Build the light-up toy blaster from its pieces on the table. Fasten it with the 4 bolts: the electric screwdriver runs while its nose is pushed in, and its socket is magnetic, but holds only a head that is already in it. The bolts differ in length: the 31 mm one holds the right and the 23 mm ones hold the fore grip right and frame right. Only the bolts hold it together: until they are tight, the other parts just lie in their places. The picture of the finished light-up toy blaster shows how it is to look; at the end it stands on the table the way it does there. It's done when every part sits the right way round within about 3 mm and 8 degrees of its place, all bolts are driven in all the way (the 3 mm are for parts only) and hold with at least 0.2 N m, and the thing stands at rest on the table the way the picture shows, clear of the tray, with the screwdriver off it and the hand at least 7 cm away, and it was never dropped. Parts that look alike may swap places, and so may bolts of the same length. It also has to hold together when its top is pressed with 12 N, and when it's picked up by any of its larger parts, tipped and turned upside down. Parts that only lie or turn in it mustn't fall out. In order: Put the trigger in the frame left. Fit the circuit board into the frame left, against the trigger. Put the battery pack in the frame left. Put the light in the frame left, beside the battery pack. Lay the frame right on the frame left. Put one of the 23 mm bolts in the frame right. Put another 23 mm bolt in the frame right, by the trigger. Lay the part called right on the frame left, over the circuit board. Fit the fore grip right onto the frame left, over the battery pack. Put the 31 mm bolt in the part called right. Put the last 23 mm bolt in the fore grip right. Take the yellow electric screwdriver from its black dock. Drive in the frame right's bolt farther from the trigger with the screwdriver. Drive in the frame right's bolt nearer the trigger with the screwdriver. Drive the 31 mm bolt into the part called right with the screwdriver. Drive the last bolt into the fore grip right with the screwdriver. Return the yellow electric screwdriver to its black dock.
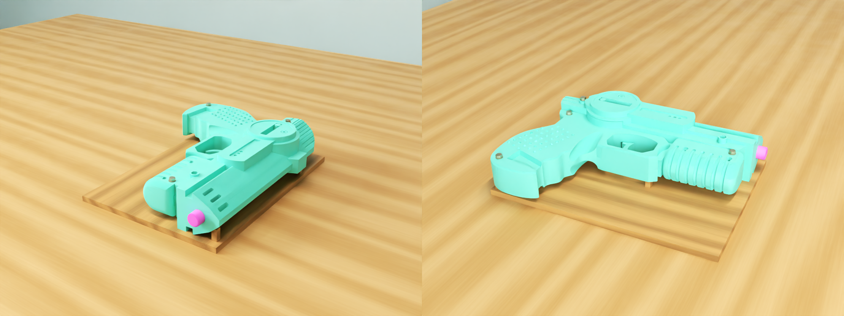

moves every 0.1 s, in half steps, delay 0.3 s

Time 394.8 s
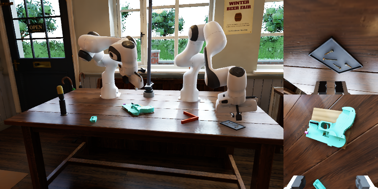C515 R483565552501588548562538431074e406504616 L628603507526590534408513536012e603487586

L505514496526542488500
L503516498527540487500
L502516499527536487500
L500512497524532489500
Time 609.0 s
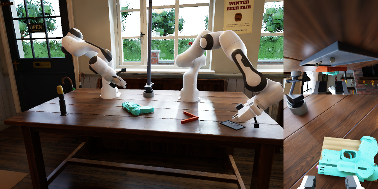C515 R465576595560570539555500416043e359494657 L631610514432567529458497409012e621499582

hold
hold
hold
hold
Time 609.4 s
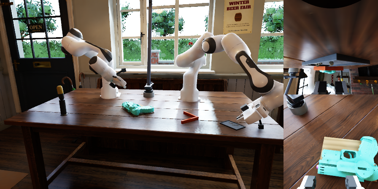C515 R465576595560570539555500416043e359494657 L634610512430565530461501408012e624504580

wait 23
L500502500
L500504497
L500510497500498500500
L499516498500496500500
L500520500
L500518500500498500500
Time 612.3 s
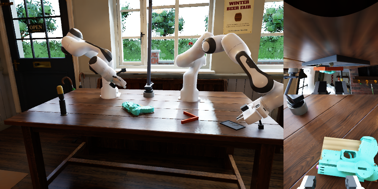C515 R465576595560570539555500416043e359494657 L634610512430565529461500408012e624505580

L502514499498498501500
L500512500
L501510502
hold
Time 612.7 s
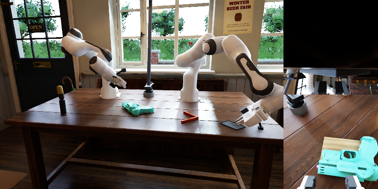C515 R465576595560570539555500416043e359494657 L634614511430565528463500407012e625507580

hold
L500500500500500500488
hold
hold
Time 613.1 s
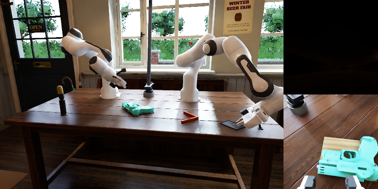C515 R465576595560570539555500416043e359494657 L634616511429565527464500407012e625508579

hold
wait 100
R503500500494500502500 L500494500
R508498501489502506500 L500486500
R518498501479504509500 L496472501
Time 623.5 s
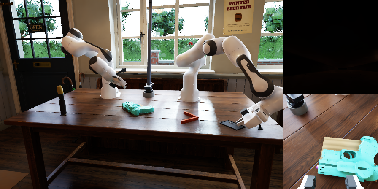C515 R465576595560570539555500416043e359494657 L634616511429565527464500407006e625508579

R527498502468504514500 L488462504496504501500
R534498502459504519500 L473458508487510503500
R538498501453504524500 L458464514481518505500
R541502501451504525500 L434474523473526508500
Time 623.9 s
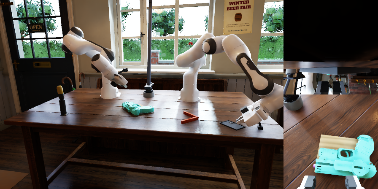C515 R468576595557577530553493416043e361491658 L633612512429565527464499407006e625506580

R542504506452504526500 L419480529466530508500
R539506505454504525500 L410484534462534509500
R535508503458502524500 L408486535462536509500
R531510501466502521500 L404490539460538510500
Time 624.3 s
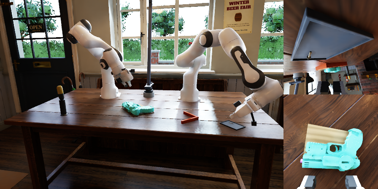C515 R477576596540591496554473420043e382470662 L620605516430566526449478417006e619492585

R528510501469502519500 L404490539459536509500
R523510500473502518500 L414492536463534508500
R521514504479500516500 L423492531468530507500
R518516504479500516500 L428492528470528507500
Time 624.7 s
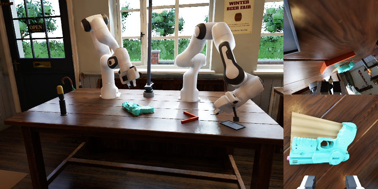C515 R483577596525592471557462428043e415457669 L600603524431569524432452444006e612481592

R520518503477502520500 L423492528469530506500
R523520500474502522500 L419494532468532507500
R530524500471502527500 L413494534466534508500
R536530500464504532500 L412492532463536508500
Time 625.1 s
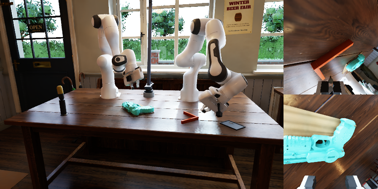C515 R488580596513589455562458434043e430456671 L584601530433571523426438474006e607475597

R541536504461506538500 L409490532462538509500
R540538507459506539500e598528516 L407488533462538509500
R536536508462506536500 L407488536462538509500
R530534507467506533500 L405488537462540506500
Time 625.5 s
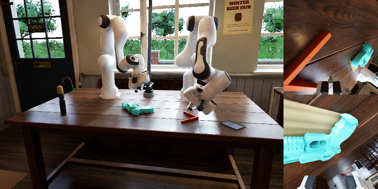C515 R494586596495578438569457441043e440458672 L568600536435572522427432507006e603471601

R524526505477506525500 L408490538462540506500
R515516503485504517500 L407490536463540508500
R508506501492502509500 L407492536463540508500
L407494536463540508500
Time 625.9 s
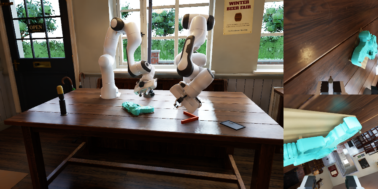C515 R501594598474555421577462448043e465467676 L546597545436575520441437551006e595467607

L407494533462540506500
L407494533464540505500
L406492535465540507500
L404490536465542507500
